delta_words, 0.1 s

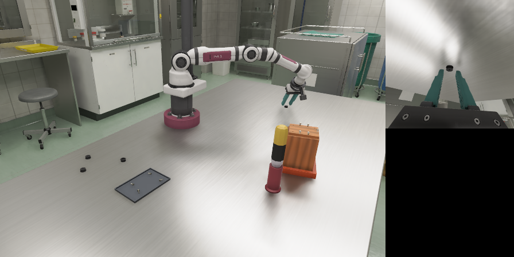R 504 505 1382, -4 83 56, -100 0 -7, 30. Camera 530, 0 43 90, 100 0 0

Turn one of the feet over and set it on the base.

R down 2 near 1
